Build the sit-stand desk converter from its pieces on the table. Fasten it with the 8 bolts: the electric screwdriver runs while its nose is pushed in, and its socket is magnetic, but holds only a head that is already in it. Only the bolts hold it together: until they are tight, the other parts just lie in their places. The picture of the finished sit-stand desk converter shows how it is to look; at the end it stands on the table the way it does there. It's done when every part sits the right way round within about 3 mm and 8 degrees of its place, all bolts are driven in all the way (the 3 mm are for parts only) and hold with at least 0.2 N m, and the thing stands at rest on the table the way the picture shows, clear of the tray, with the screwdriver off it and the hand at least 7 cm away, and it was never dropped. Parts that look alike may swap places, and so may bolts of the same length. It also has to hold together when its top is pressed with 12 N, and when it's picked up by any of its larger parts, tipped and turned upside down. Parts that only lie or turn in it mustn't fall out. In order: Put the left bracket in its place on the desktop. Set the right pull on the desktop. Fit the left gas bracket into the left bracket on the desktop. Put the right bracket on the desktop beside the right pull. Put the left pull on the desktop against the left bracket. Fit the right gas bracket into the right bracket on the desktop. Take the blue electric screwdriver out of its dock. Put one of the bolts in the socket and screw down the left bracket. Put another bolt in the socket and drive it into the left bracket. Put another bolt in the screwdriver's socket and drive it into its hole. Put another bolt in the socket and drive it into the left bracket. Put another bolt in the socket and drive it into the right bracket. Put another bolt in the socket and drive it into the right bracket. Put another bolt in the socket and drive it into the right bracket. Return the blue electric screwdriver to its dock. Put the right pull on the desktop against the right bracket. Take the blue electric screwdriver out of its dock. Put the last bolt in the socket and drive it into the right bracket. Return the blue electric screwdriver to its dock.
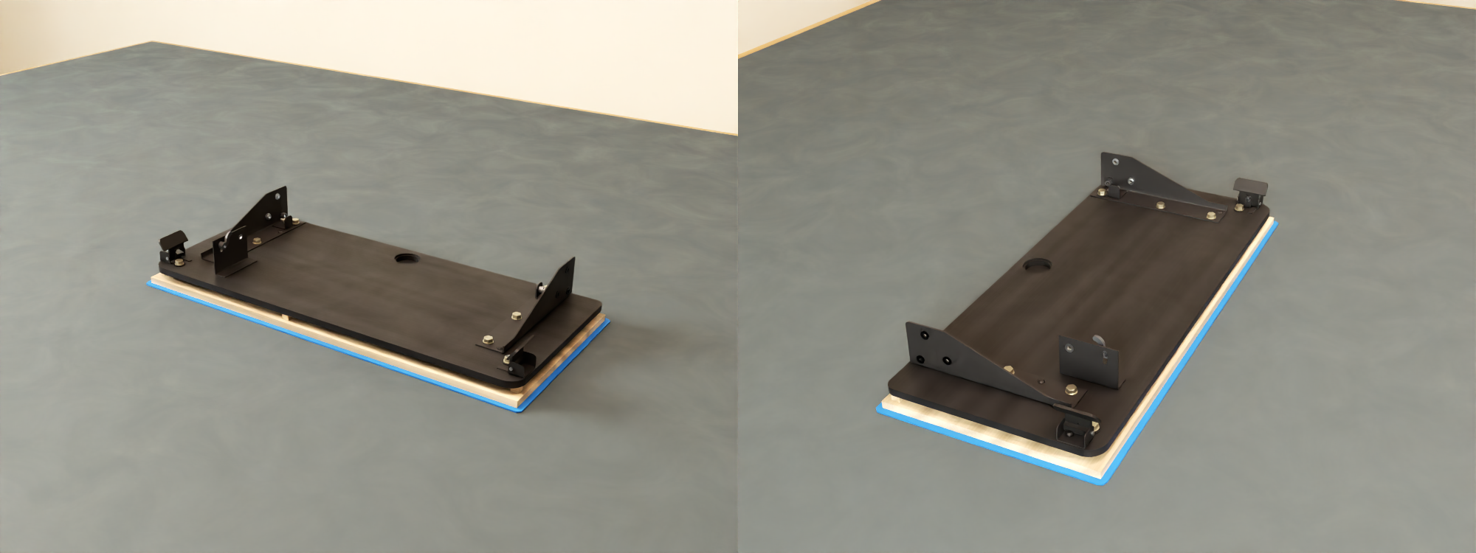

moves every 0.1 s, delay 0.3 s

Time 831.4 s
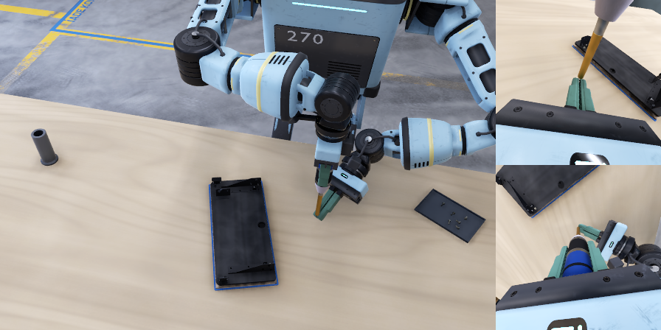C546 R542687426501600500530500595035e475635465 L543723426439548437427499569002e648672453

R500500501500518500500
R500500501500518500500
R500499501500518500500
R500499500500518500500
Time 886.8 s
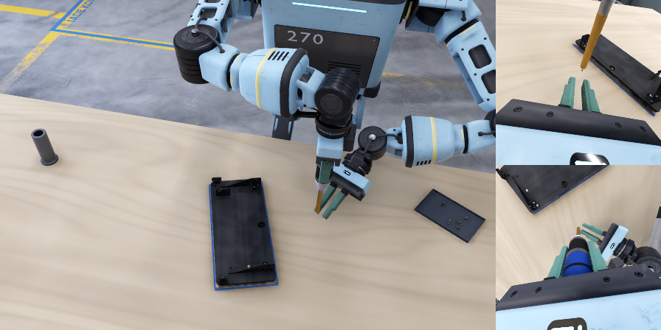C546 R542684426501600501517499599035e475634465 L545723428439548437427499569017e652675458

R468500482500508500500 L522492504519487511500
R462501478500510500500 L526491504522484513500
R461501477500510500500 L528492505523483513500
R461501478500509501500 L528495505523482512500
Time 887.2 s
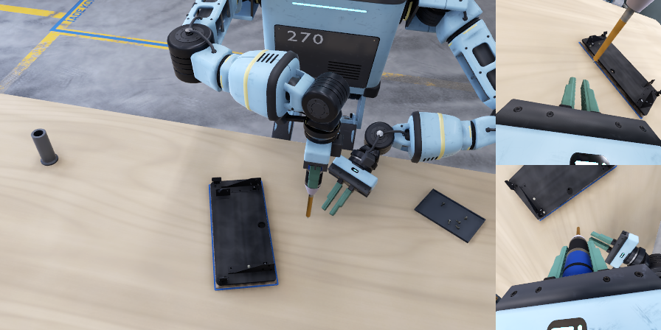C546 R535684422501600501523499597035e471634466 L550720429442552438421483560012e657674460

R462501478500509501500 L528498505522481512500
R462500478500510500500 L529500505522480512500
R461500477499510500500 L529500505522479511500
R462502477499509501500 L529501506522478510500
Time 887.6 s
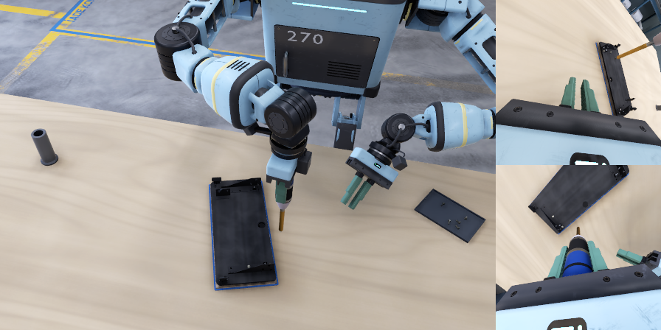C546 R515685411500600501538499592035e464634468 L563717432447564444417449521012e670668467

R467506481500508501500 L529502505521478510500
R473509486500507500500 L529502505520477510500
R482511490499505500500 L529502506520476509500
R489512494 L529502507520476508500
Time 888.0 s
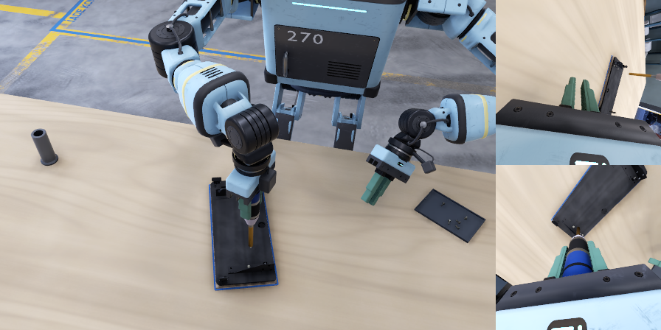C546 R500686402501600501550499586035e462633469 L575717434452572450425437481012e676663472

R496511498 L529501506519475508500
R499509500 L529501505518475507500
R500505500 L529501505518474506500
R500502500 L529501506518474506500
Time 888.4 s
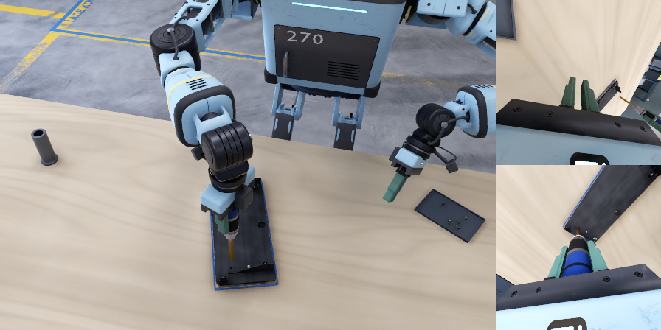C546 R491691397501600500557500582035e463636469 L588718436458580457449440438012e684657478

L529501506517473505500
L529501506516473504500
L529504506515472504500
L528507505515472503500
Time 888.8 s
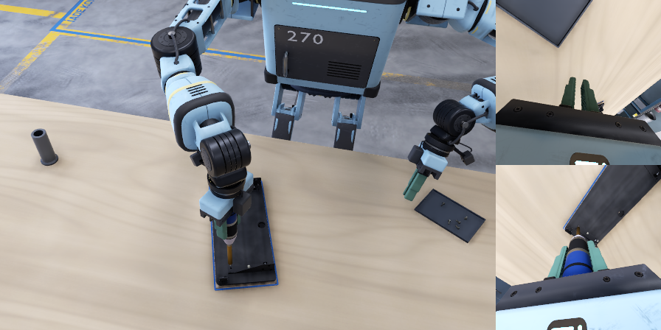C546 R491694397500600500557500582035e463637469 L601718439465587465486459410012e689648484

L528511506514472502500
L528512506513473502500
L524513506511476502500
L519512504509481501500
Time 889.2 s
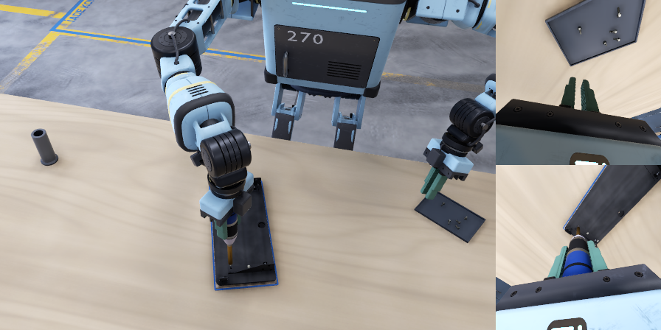C546 R491694397500600500557500582035e463637469 L613720441473593474528482406012e692642488

L513509503506487500500
L508505502503492499500
hold
hold
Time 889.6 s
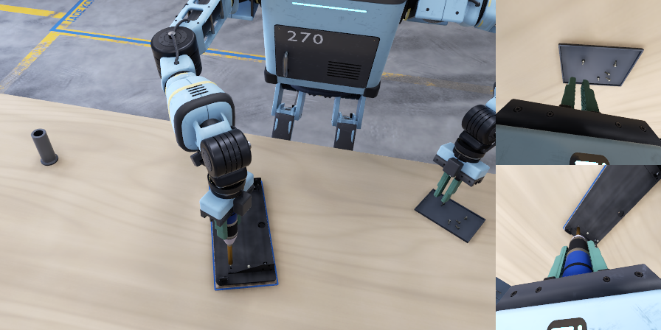C546 R491694397500600500557500582035e463637469 L624725443479596481561498421012e694638491

L500500500
hold
hold
hold
hold
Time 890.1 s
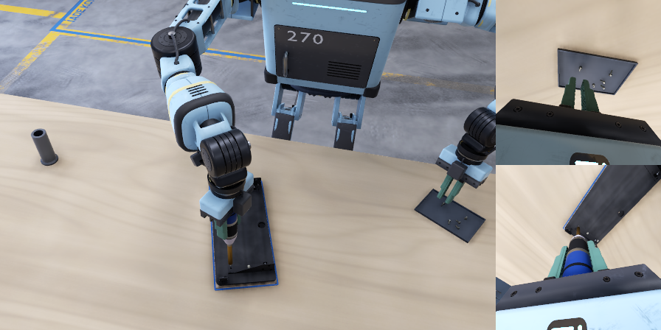C546 R491694397500600500557500582035e463637469 L626727444481597483567499425012e694638491

hold
hold
hold
hold
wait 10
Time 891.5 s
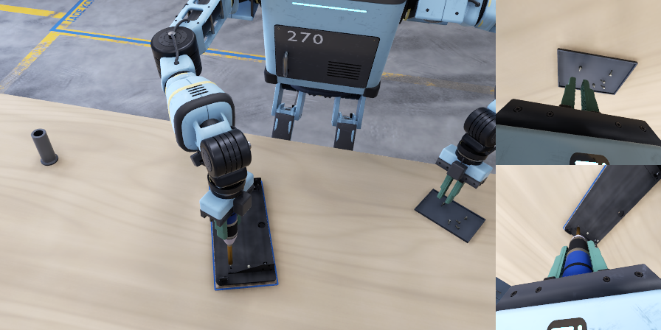C546 R491694397500600500557500582035e463637469 L626727444481597483566499425012e694638491

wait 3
R500502501
R500504501
R500505500
R500505500
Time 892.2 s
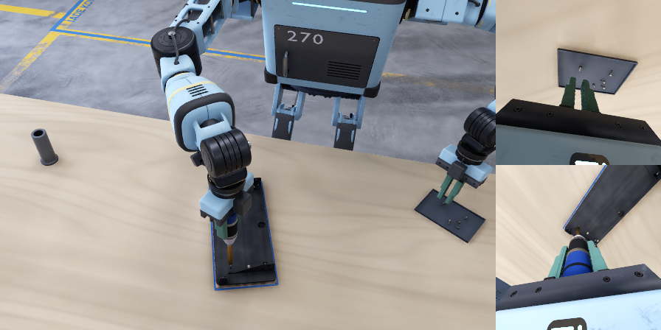C546 R491694397500600500557500582035e463637469 L626727444481597482566499425012e694638491

R500505500
R500503500
R500501500
hold
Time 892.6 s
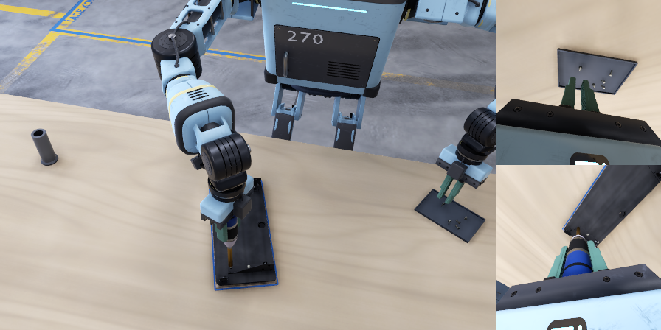C546 R491697397500600500557500582035e463639469 L626727444481597483566499425012e694638491

R500500500
R501500501
R500500501
hold
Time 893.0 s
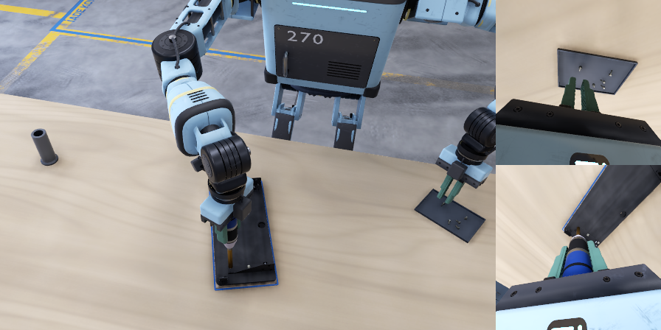C546 R491698397501600500557500582035e463639469 L626727444481597482566499425012e694638491

R499500501
R499500500
hold
R499500499
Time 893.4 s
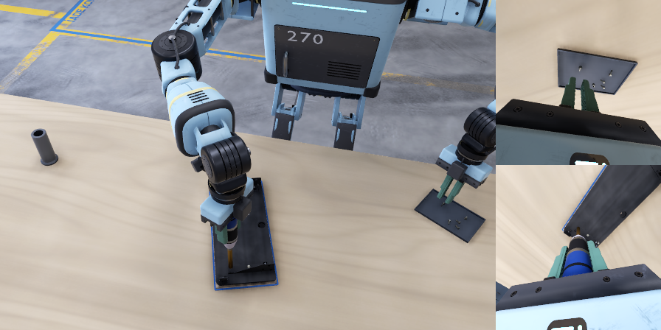C546 R491698397501600500557500582035e463639469 L626727444481597482566499425012e694638491

R500500499
hold
R501500499
R501500500
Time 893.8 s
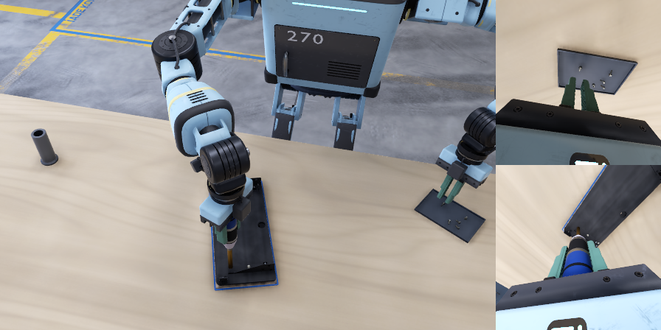C546 R491698397501600500557499582035e463639469 L626727444481597482566499425012e694638491

R501499501
hold
R500499502
R499499502
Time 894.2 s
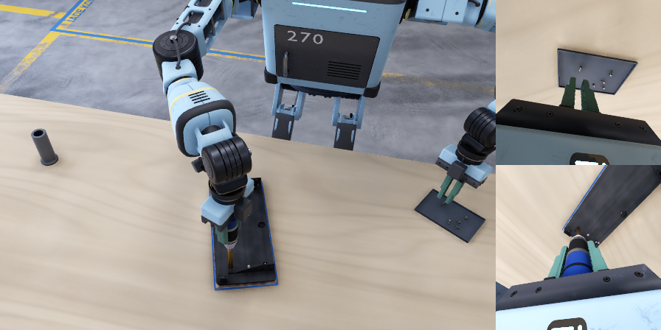C546 R491698397500600500557500582035e463639469 L626727444481597483566499425012e694638491

R498499501
R498500500
R499500499
R500500499501501501500
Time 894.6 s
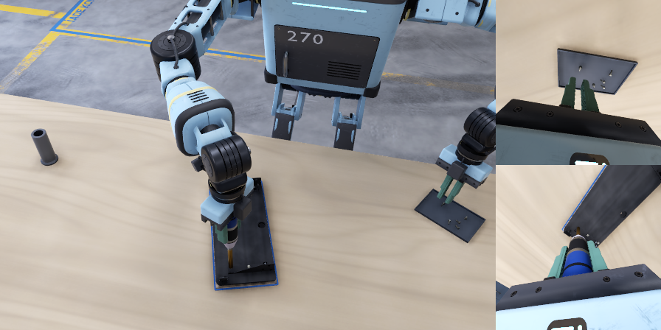C546 R491698397501600499557500582035e462639470 L626727444481597482566499425012e694638491

hold
hold
hold
hold
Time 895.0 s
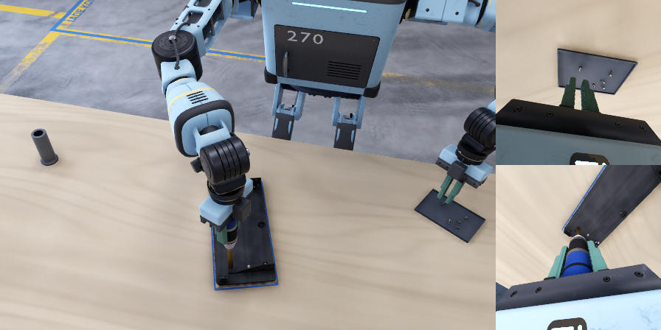C546 R491698397501600500557499582035e463640469 L626727444481597482566499425012e694638491

hold
hold
hold
hold
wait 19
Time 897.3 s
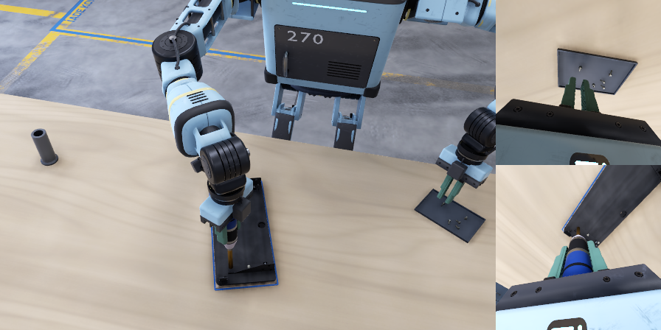C546 R491698397501600500557499582035e463639469 L626727444481597482566499425012e694638491

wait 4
R500501500
R500502500
R500504501
hold
R499504500
R499504500
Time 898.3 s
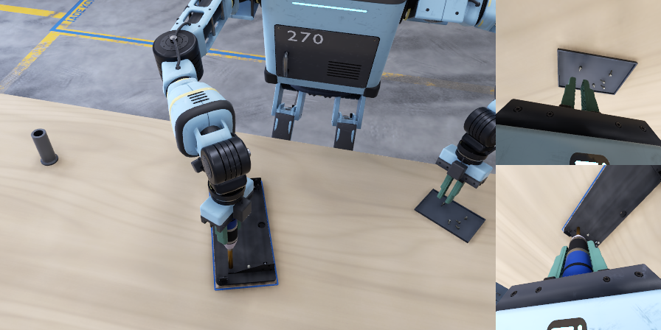C546 R491699397501600500557500582035e463640469 L626727444481597482566499425012e694638491

hold
R500504500
R499505500
hold
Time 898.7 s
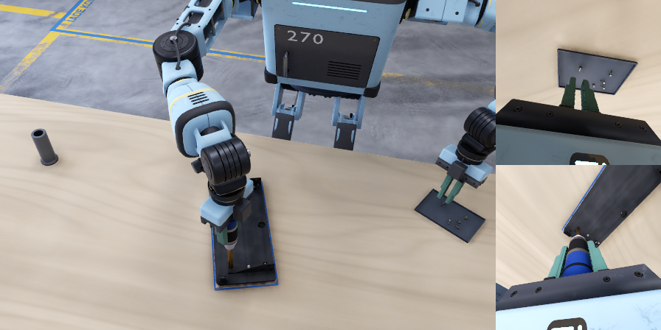C546 R491699397501600500557499582035e463640469 L626727444481597482566499425012e694638491

hold
hold
R499505501
hold
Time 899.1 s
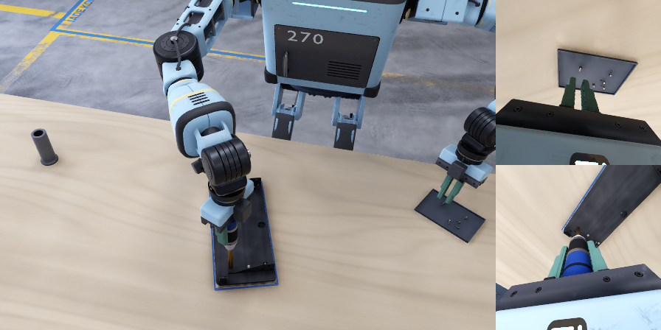C546 R491699397501600500557499582035e464640469 L626727444481597482566499425012e694638491

hold
hold
R499505500
hold
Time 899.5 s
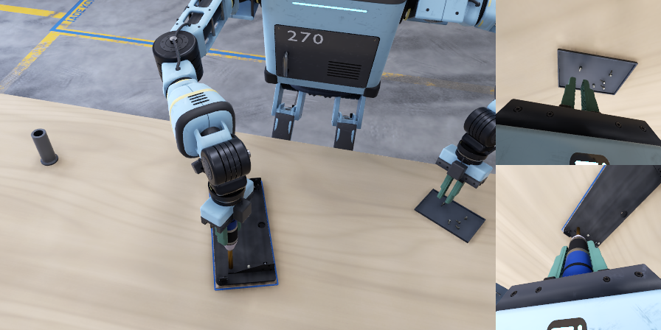C546 R491699397501600500557500582035e463640469 L626727444481597482566499425012e694638491

hold
hold
R499505500
hold
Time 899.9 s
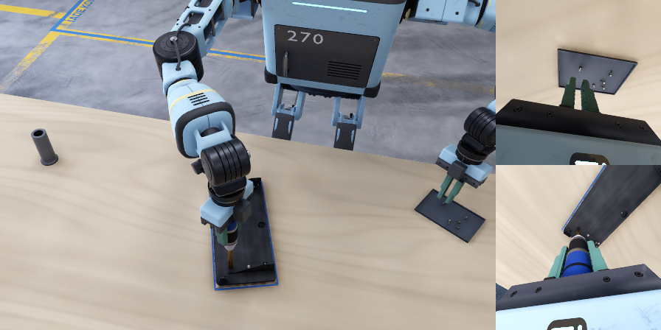C546 R491700397501600500557499582035e464640469 L626727444481597482566499425012e694638491

R499505501
hold
R499505500
hold
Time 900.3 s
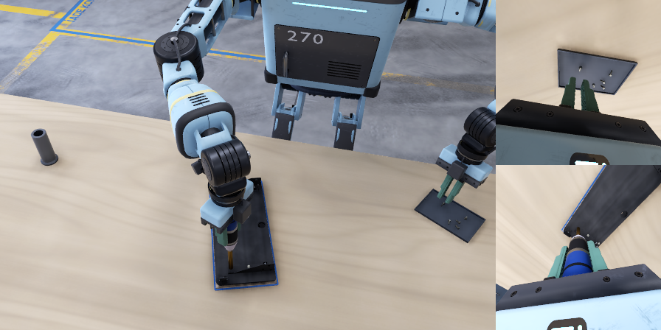C546 R491700397501600500557499582035e464640469 L626727444481597482566499425012e694638491

hold
R499505501
hold
R499505500
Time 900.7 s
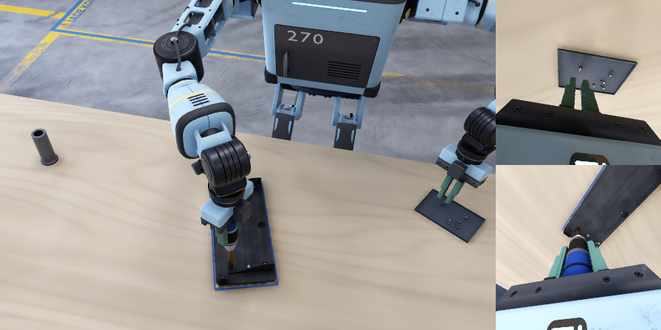C546 R491700397501600500557499582035e464640469 L626727444481597482566499425012e694638491

R499505500
hold
hold
hold
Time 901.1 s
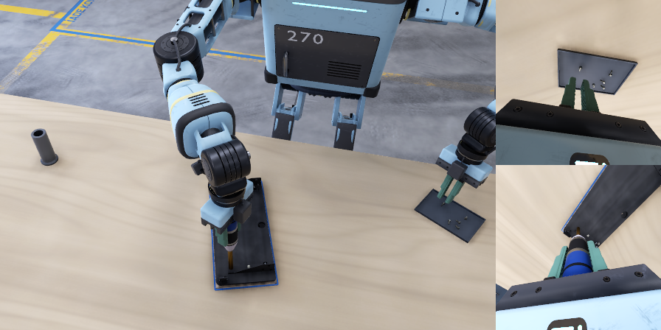C546 R491700397501600500556499583035e464640469 L626727444481597482566499425012e694638491

hold
hold
hold
hold
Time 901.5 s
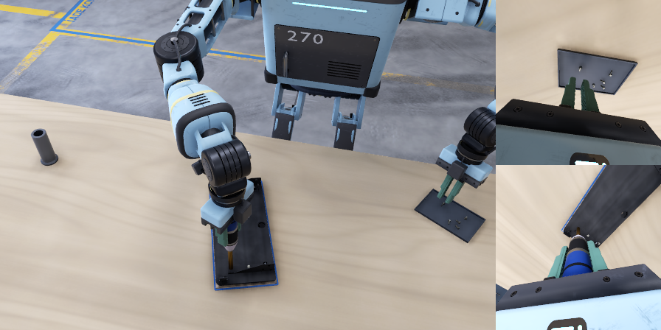C546 R491700397501600500557499582035e464640469 L626727444481597482566499425012e694638491

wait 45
L500501500501500501497
L500503500
R499503501 L500505500
R499502501 L499507500500499500500
